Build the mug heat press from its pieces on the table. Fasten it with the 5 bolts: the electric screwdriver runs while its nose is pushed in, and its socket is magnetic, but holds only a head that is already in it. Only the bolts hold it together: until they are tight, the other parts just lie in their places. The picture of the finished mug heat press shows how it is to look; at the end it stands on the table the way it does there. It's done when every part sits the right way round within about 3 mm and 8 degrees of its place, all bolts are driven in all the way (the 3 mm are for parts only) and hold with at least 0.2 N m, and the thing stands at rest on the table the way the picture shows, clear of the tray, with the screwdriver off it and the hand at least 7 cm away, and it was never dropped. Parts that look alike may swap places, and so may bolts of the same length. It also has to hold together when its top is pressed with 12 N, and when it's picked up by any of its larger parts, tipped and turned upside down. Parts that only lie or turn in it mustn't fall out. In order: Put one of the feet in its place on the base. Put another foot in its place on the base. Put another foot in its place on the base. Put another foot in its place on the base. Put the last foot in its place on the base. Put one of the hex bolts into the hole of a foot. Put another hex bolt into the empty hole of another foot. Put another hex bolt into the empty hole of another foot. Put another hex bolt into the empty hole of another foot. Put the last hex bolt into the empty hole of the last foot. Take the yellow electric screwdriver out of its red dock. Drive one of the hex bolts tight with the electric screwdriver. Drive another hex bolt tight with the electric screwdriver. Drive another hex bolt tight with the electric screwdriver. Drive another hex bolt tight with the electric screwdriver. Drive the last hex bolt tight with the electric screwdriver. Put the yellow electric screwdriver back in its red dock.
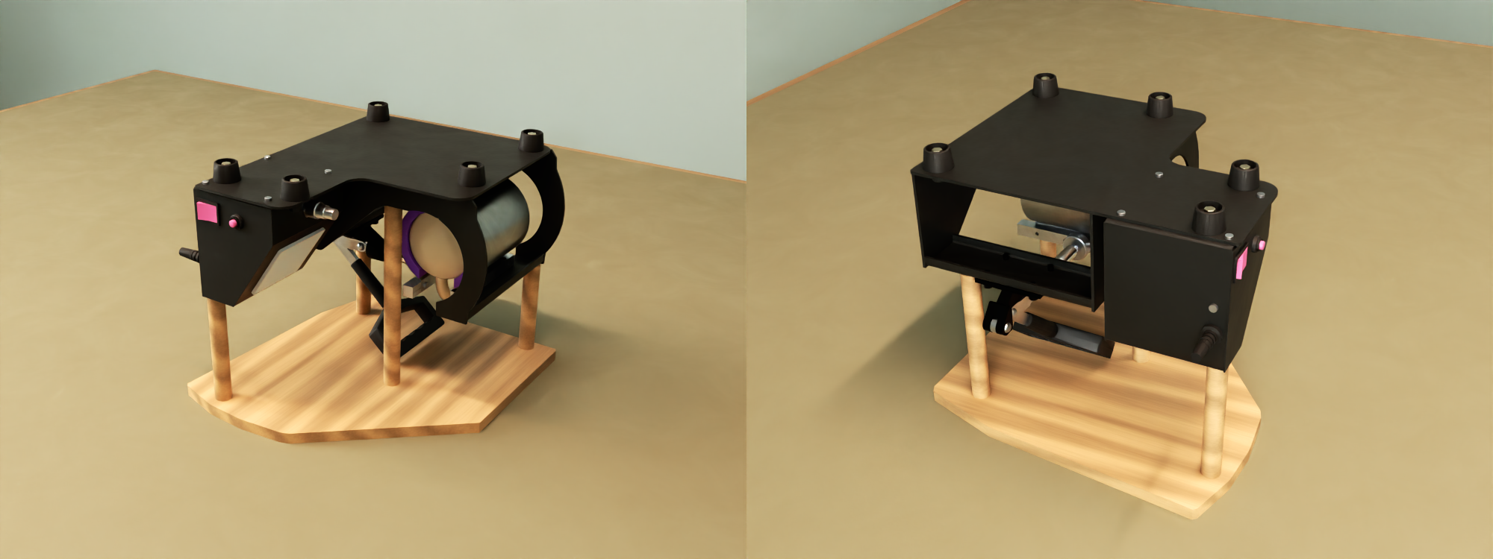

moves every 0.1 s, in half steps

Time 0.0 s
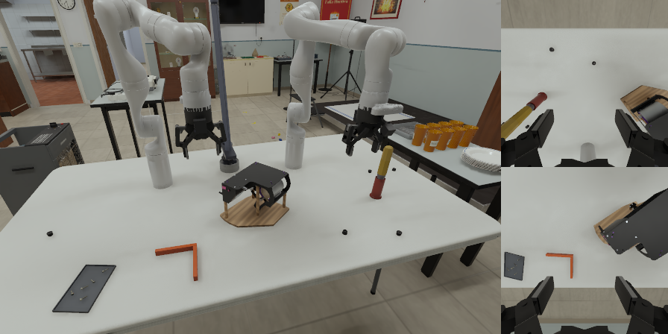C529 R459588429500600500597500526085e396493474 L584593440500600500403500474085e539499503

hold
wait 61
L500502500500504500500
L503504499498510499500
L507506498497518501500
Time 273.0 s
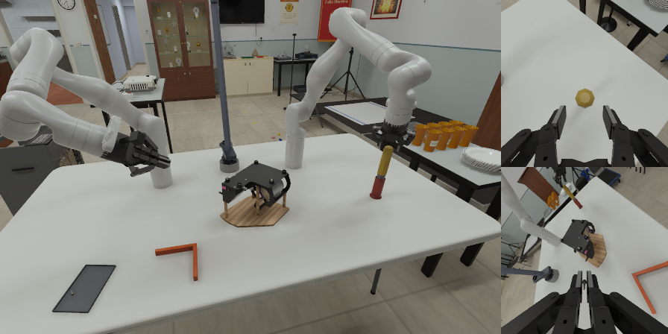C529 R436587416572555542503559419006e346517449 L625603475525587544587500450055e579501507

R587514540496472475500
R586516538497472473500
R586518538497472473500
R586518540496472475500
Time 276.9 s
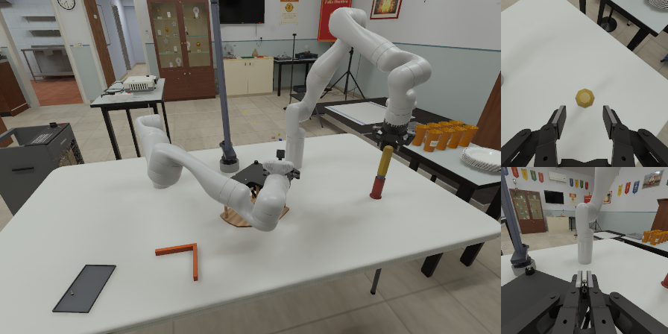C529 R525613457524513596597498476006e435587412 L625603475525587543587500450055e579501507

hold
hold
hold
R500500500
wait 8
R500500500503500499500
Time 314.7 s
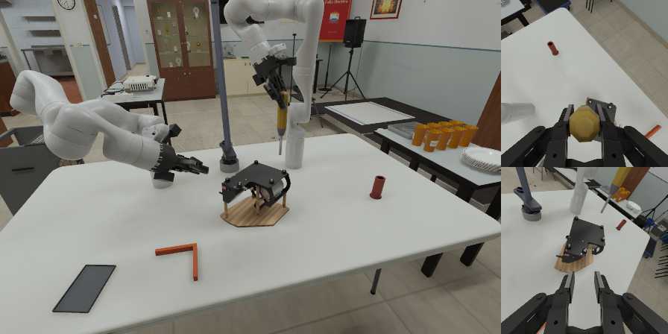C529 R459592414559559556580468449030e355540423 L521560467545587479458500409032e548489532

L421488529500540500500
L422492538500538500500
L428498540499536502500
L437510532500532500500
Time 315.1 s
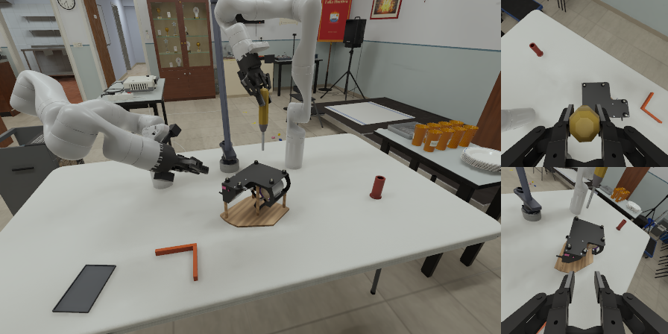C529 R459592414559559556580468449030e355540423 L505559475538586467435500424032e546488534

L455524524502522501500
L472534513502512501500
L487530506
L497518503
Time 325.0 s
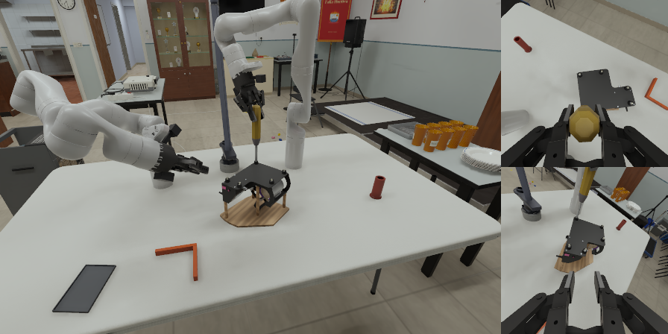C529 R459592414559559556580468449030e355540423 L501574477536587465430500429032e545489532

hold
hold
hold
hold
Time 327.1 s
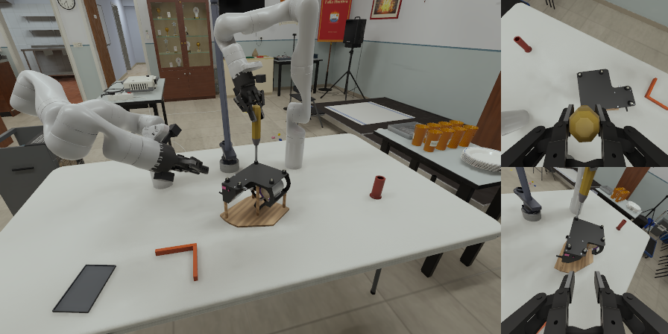C529 R459592414559559556580468449030e355540423 L501574477536587465430500429032e544488534

hold
hold
hold
hold
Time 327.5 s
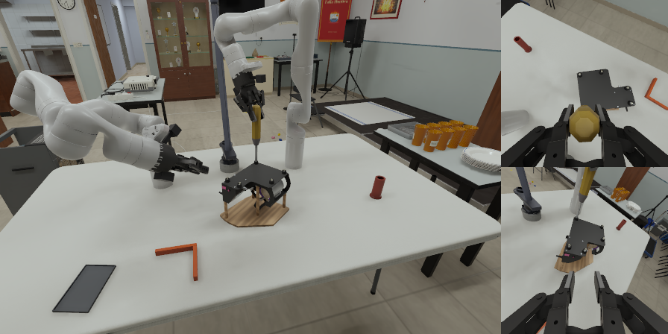C529 R459592414559559556580468449030e355540423 L501574477536587465430500429032e544488534

hold
hold
L500504500
L501498498
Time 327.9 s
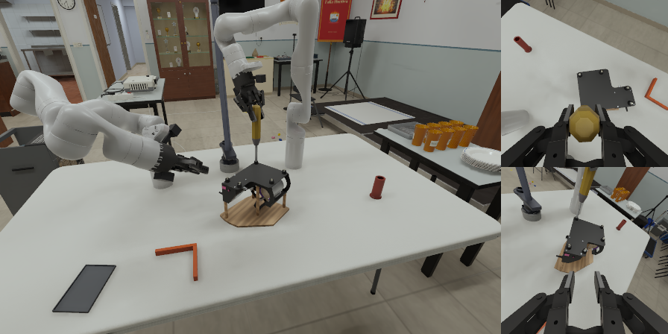C529 R459592414559559556580468449030e355540423 L501574477536587465429500429032e544488534

L501484498
L501472498
L494458494
L485454484
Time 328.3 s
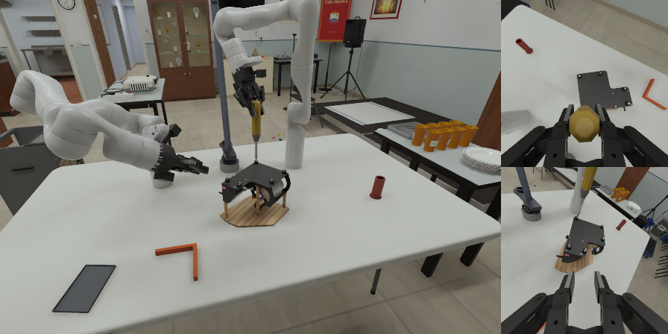C529 R459592414559559556580468449030e355540423 L500569477535587465429500429032e544488535

L472466466
L461480450
L454490440
L450494439498500499500
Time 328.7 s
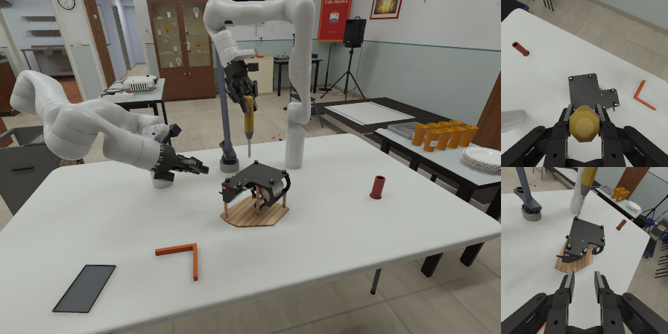C529 R459592414559559556580468449030e355540423 L493564467535587465430500429032e538491524

L449496437
L449500437
L452500438
L454500439498502499500
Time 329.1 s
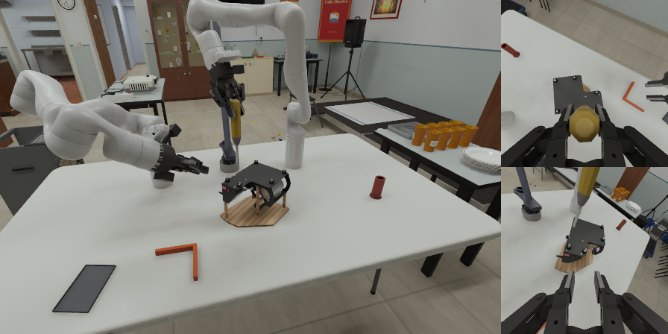C529 R459592414559559556580468449030e355540423 L482564454536587465430500429032e527497511

L460500445
L466502458498500499500
L477504475
L488508485
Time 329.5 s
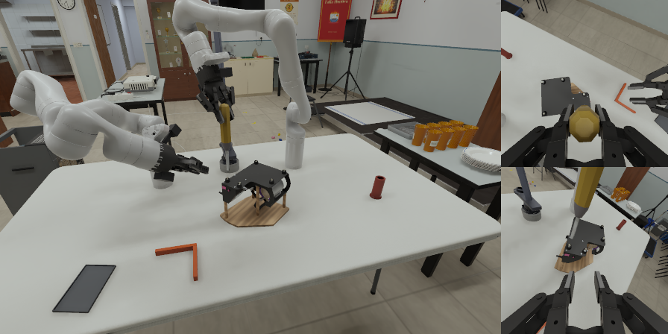C529 R459592414559559556580468449030e355540423 L475564445536586465430501429032e519503504

L496508494
hold
hold
hold
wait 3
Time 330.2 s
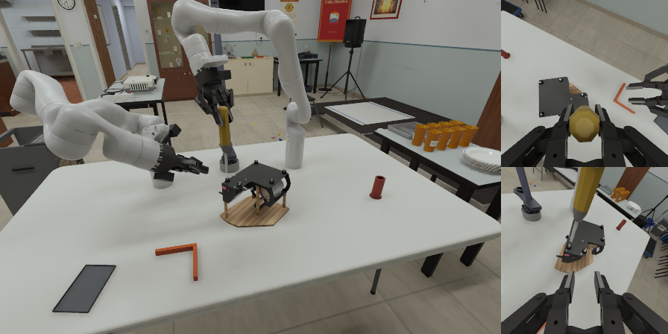C529 R459592414559559556580468449030e355540423 L475565444536586464429500429032e518503503

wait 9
L499500502
L499504504
L498510506
L499512504
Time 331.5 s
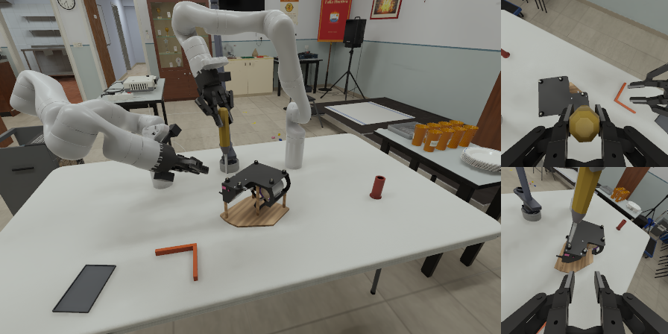C529 R459592414559559556580468449030e355540423 L474567445536586464429500429032e518503504

L499510502
L500508500
L500510500
L500512500
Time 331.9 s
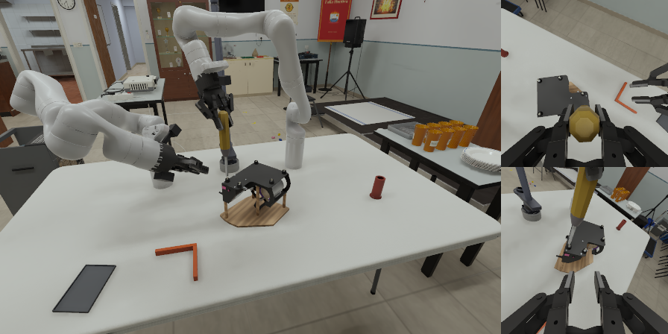C529 R459592414559559556580468449030e355540423 L474570445536586464429500429032e519503503

L500512500
L500510500
L500510500
L499512502
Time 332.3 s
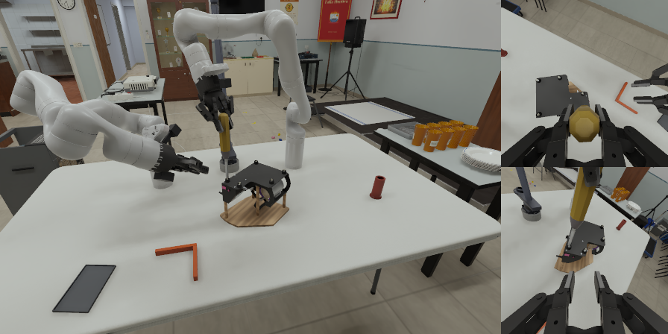C529 R459592414559559556580468449030e355540423 L475571445536586464429500429032e519503503

L500512500
L500510500
L500510500
L499510502
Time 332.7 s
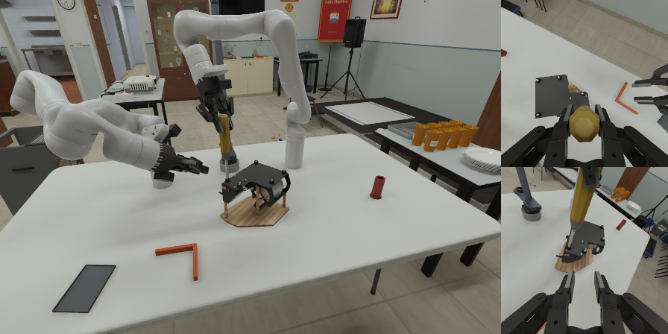C529 R459592414559559556580468449030e355540423 L475572445536586464429500429032e519503503

hold
L500512500
hold
L498512499
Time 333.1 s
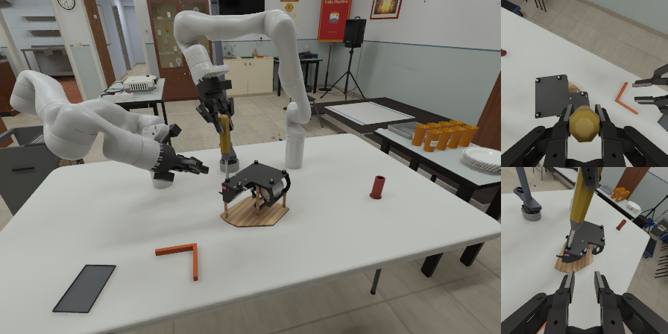C529 R459592414559559556580468449030e355540423 L475572445536586464429500429032e519503503

L497512501
hold
L499512502
L500514500
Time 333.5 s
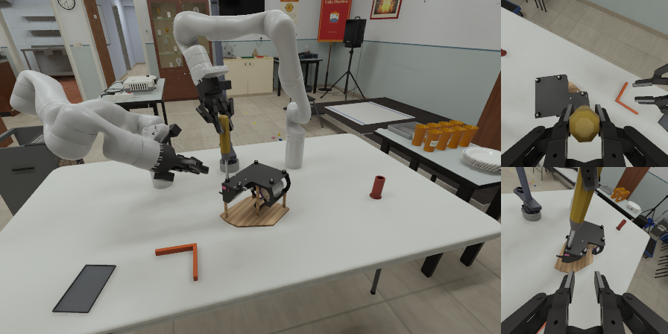C529 R459592414559559556580468449030e355540423 L475573445536586464430499429032e519503503

hold
hold
L498514499
hold
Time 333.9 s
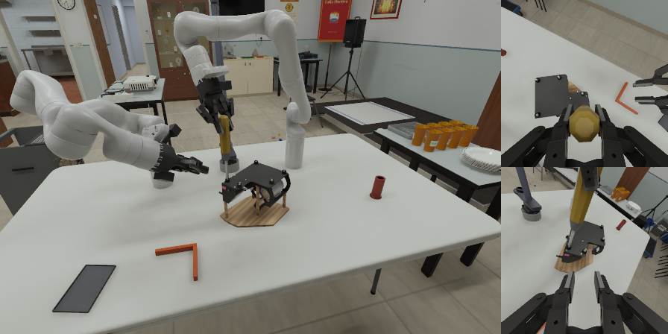C529 R459592414559559556580468449030e355540423 L475573445536586464430500429032e519503503

hold
L499514502
hold
L500516500
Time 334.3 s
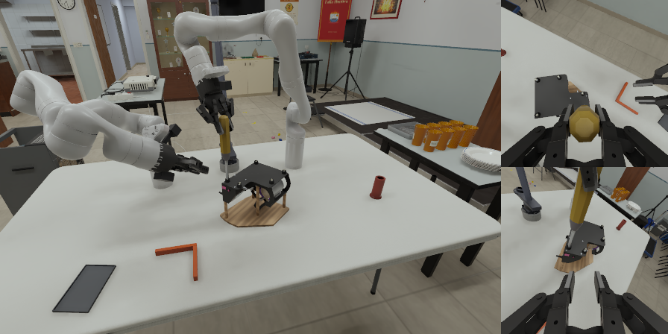C529 R459592414559559556580468449030e355540423 L475573445536586463430499429032e519503504

hold
L498514499
hold
hold
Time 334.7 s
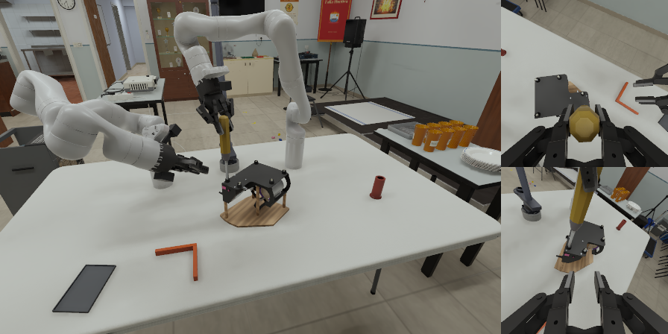C529 R459592414559559556580468449030e355540423 L475573445536586464430500429032e519503503

hold
hold
hold
L500514500
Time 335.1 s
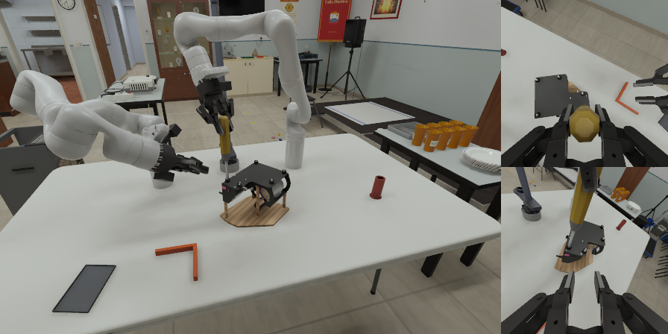C529 R459592414559559556580468449030e355540423 L475573445536586464430500429032e519503503

hold
hold
hold
hold
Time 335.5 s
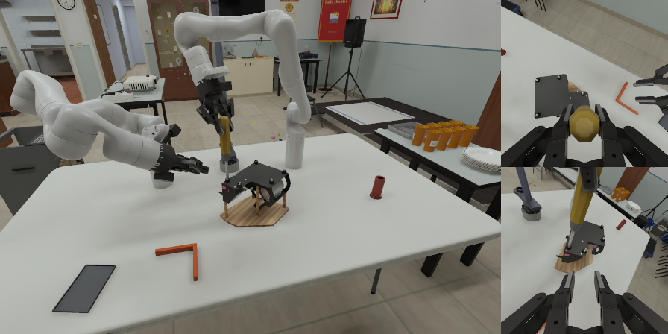C529 R459592414559559556580468449030e355540423 L475573445536586464430499429032e519503503

hold
hold
L498514499
hold
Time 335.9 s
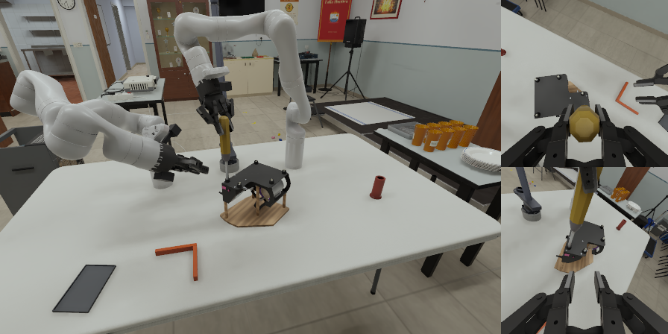C529 R459592414559559556580468449030e355540423 L475574445536586464430500429032e519503503

hold
hold
hold
L500514500
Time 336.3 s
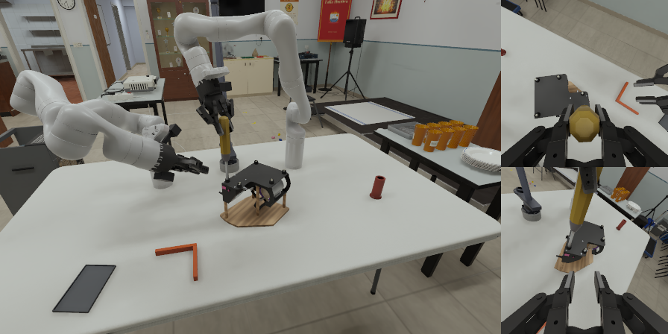C529 R459592414559559556580468449030e355540423 L475574445536586464430500429032e519503503

hold
hold
L498514499
hold
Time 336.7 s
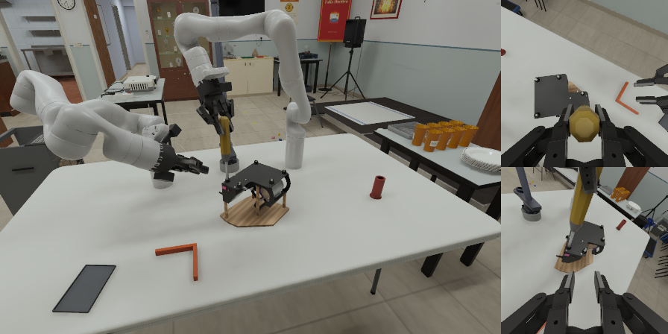C529 R459592414559559556580468449030e355540423 L475574445536586464430500429032e519503503

hold
hold
hold
hold
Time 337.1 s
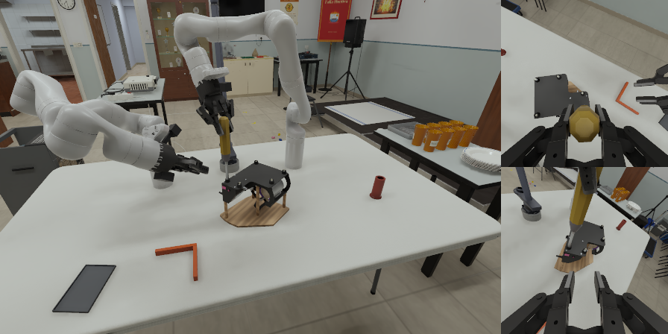C529 R459592414559559556580468449030e355540423 L475574445536586464430500429032e519503503

hold
L499514502
hold
hold
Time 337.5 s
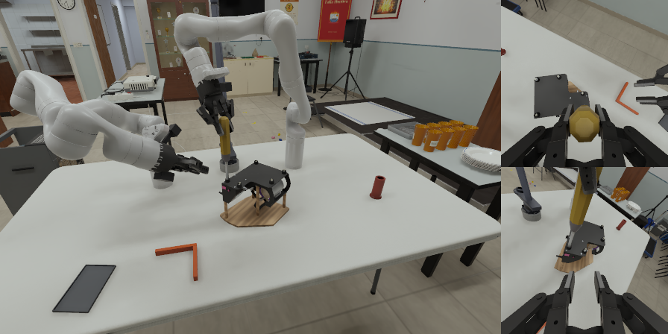C529 R459592414559559556580468449030e355540423 L475574445536586463430499429032e519503503

L498514499
hold
hold
Le479486541
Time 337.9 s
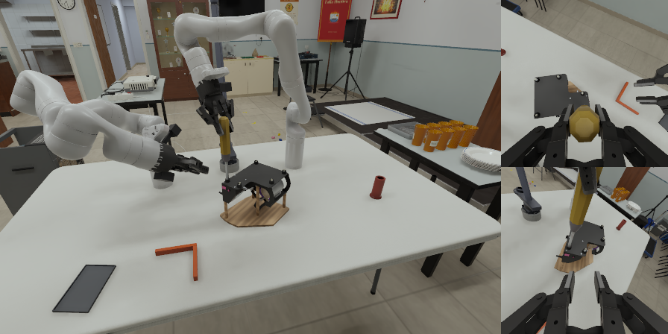C529 R459592414559559556580468449030e355540423 L475574445536586464430500429032e519503503

hold
hold
hold
hold
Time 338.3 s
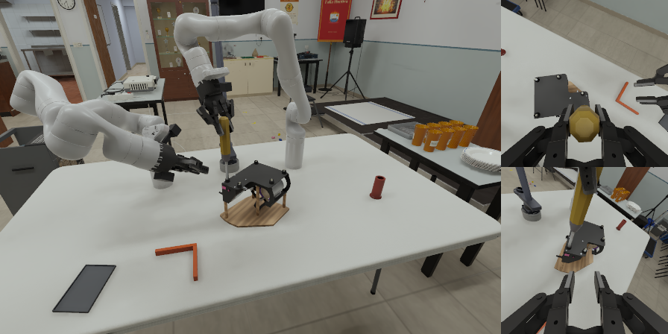C529 R459592414559559556580468449030e355540423 L475574445536586464430499429032e517501509

hold
hold
hold
hold
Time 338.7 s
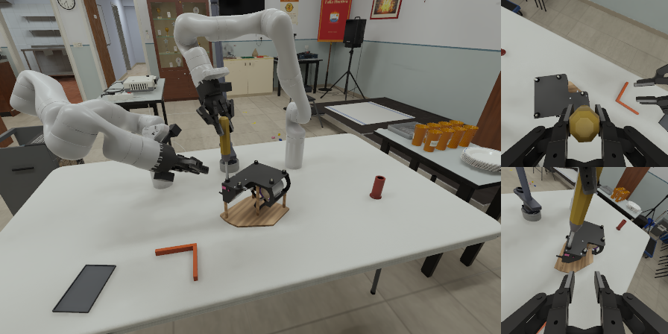C529 R459592414559559556580468449030e355540423 L475574445536586464430499429032e517501509

hold
hold
hold
hold
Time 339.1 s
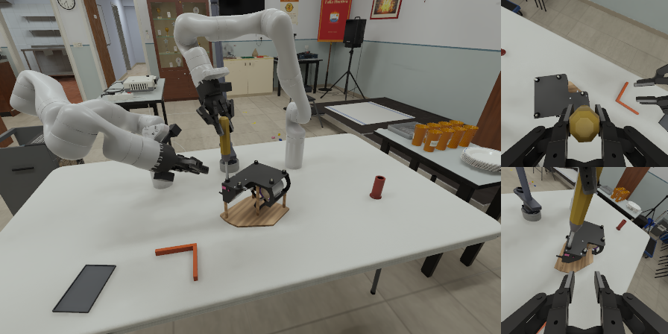C529 R459592414559559556580468449030e355540423 L475574445536586464430499429032e517501509

hold
hold
hold
hold
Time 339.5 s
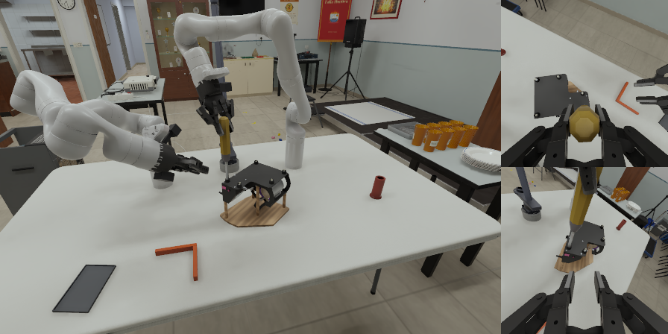C529 R459592414559559556580468449030e355540423 L475574445536586464430499429032e517501509

hold
hold
hold
hold
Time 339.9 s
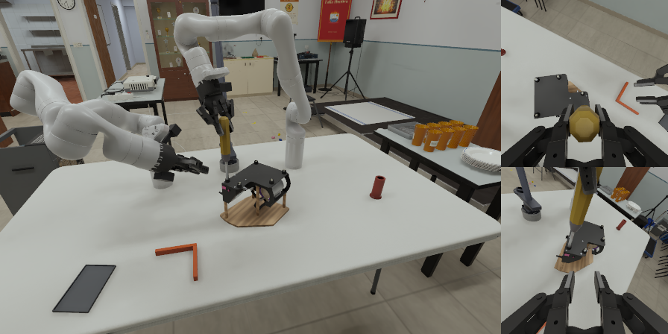C529 R459592414559559556580468449030e355540423 L475574445536586464430499429032e517501509

hold
hold
hold
hold
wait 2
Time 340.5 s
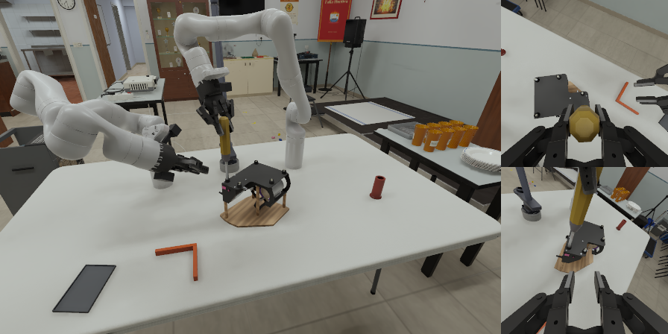C529 R459592414559559556580468449030e355540423 L475574445536586464430499429032e517501509

hold
L499508502
L500496500
L503478499
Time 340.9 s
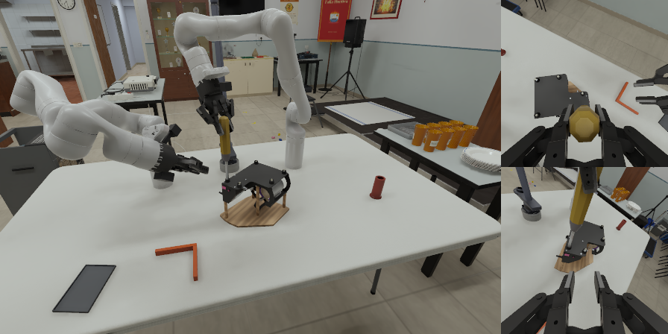C529 R459592414559559556580468449030e355540423 L475573445536586464430499429032e517501509

L506456494
L521436484
L541452464
L553486453
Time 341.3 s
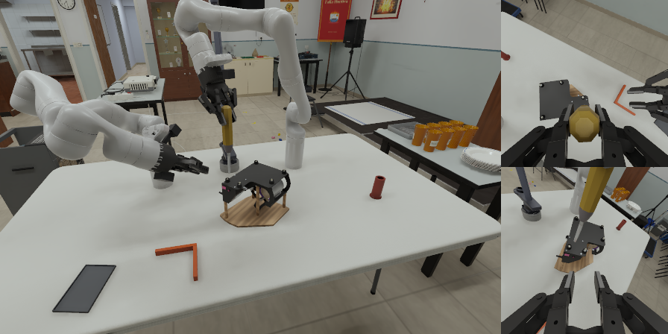C529 R459592414559559556580468449030e355540423 L479564441536586464429500429032e519501509

L543506463500500500500
L521508482
L510504495
L503498499
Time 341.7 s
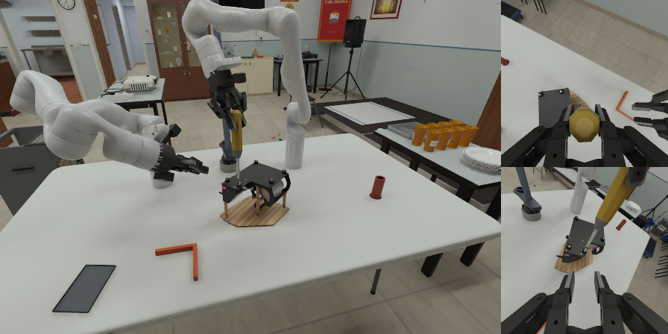C529 R459592414559559556580468449030e355540423 L485566436536586465429500429032e523500508

L500496500
hold
hold
hold
hold
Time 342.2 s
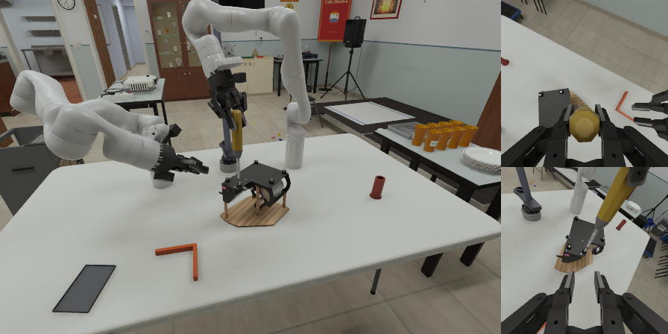C529 R459592414559559556580468449030e355540423 L485566436536586464429500429032e523500508

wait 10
L502504501
L506510502
L506512502
L500510500
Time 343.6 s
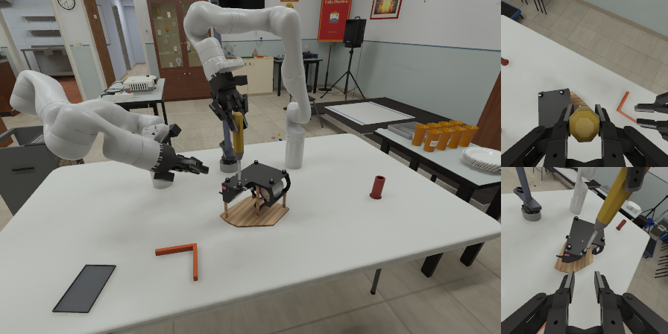C529 R459592414559559556580468449030e355540423 L486568436536586464429500429032e524499508

L497512501
L499514502
L499512502
L500510500
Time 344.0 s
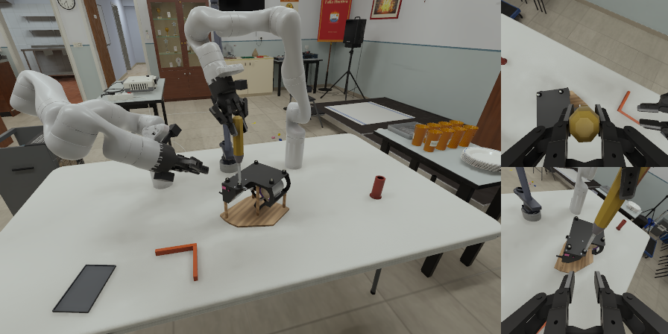C529 R459592414559559556580468449030e355540423 L486571436536586464429500429032e524499508

L500512500
L500512500
L500514500
L500514500
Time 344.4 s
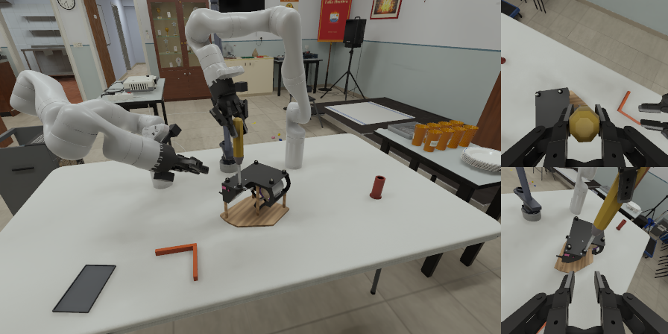C529 R459592414559559556580468449030e355540423 L486572436535586464429500429032e524499508

L500512500
L500512500
L500514500
hold
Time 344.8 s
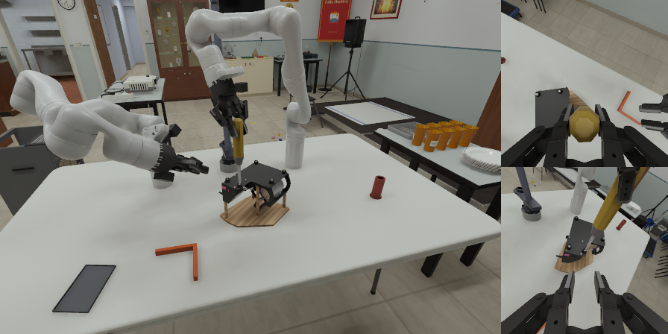C529 R459592414559559556580468449030e355540423 L486573436535586464429500429032e524499508

hold
L500514500
hold
L498514499
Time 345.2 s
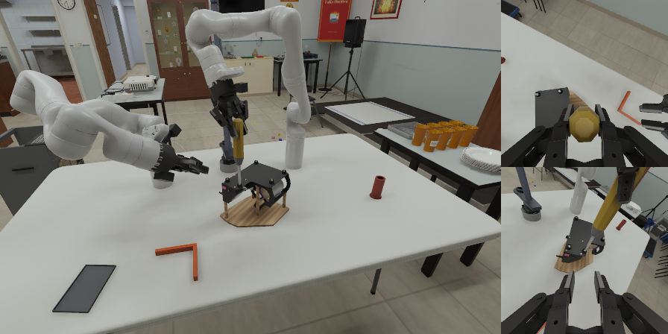C529 R459592414559559556580468449030e355540423 L486573436535586464429499429032e524499508

hold
hold
L500514500
hold
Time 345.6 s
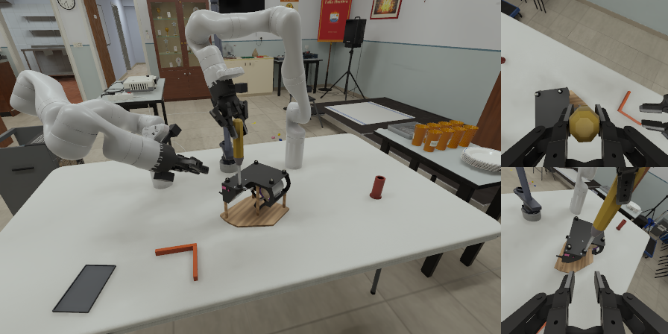C529 R459592414559559556580468449030e355540423 L486573436535586464429500429032e524499508

L500514500
hold
hold
hold
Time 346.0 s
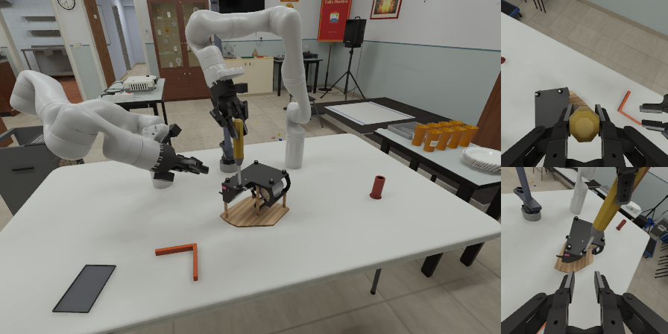C529 R459592414559559556580468449030e355540423 L486573436535586464429500429032e524499508

L500514500
hold
L500516500
hold
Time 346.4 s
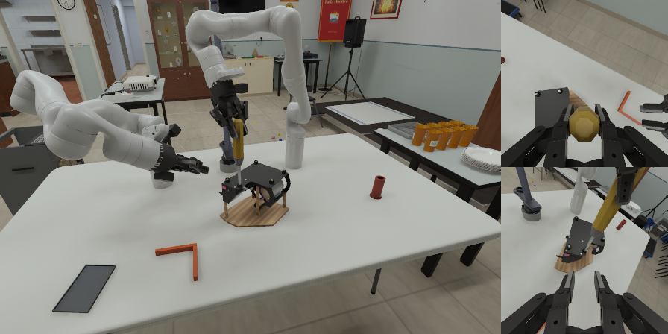C529 R459592414559559556580468449030e355540423 L486573436535586464429499429032e524499508

hold
hold
hold
hold
